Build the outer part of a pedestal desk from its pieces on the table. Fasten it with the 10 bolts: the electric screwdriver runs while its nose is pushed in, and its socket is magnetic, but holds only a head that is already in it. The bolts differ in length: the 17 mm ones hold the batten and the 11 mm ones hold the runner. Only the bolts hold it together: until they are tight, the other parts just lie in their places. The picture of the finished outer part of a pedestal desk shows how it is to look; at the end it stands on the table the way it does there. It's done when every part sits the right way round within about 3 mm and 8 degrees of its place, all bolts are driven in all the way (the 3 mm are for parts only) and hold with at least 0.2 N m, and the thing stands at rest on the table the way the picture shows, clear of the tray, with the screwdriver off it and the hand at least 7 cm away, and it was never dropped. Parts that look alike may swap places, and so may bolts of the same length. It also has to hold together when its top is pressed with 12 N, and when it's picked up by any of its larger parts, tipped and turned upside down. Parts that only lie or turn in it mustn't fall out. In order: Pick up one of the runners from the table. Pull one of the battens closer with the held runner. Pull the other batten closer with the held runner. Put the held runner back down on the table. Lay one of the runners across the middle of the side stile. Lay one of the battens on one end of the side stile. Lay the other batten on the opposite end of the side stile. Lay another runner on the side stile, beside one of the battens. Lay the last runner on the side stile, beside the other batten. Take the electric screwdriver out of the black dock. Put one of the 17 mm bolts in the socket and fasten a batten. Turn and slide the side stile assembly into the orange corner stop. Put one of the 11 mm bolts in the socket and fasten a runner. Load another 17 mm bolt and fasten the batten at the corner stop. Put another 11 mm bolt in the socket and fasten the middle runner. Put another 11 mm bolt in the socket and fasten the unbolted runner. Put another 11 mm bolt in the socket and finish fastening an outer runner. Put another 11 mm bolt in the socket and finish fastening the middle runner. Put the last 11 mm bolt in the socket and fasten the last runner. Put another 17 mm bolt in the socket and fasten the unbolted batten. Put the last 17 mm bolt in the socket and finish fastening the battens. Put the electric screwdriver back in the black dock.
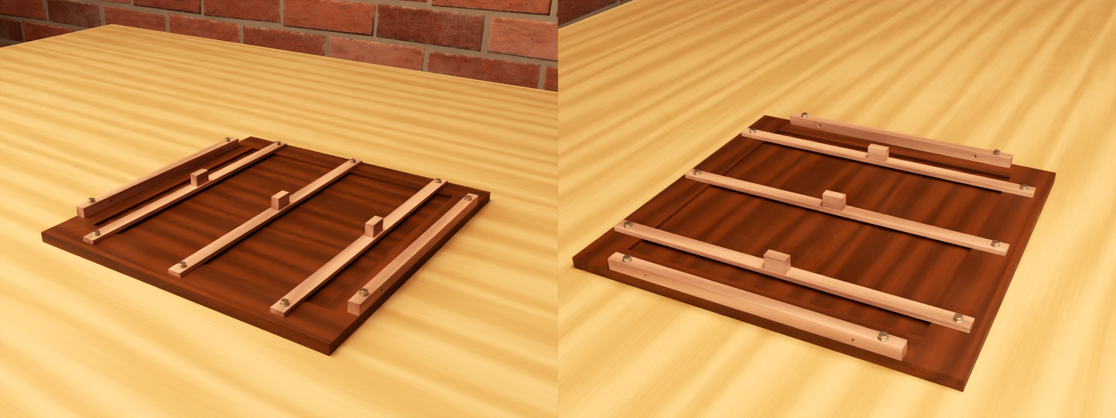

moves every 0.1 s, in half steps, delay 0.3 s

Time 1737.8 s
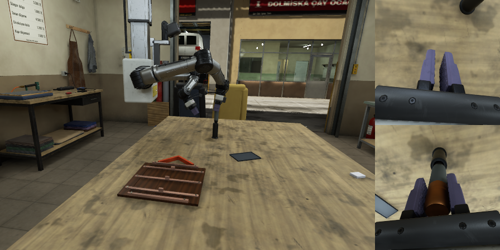C515 R552567620482598503516500599030e522487556 L520580651556582484473500404011e515511731

R499508501
R499508501
R500508500
R501506501
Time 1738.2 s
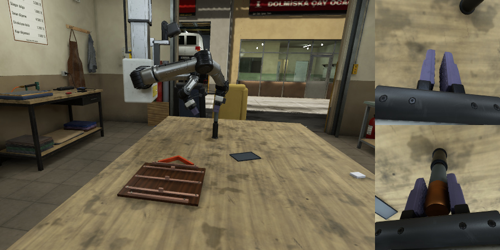C515 R551569620482598503516500599030e522488556 L520580651556582484473500404011e515511731

R500498500
hold
hold
hold
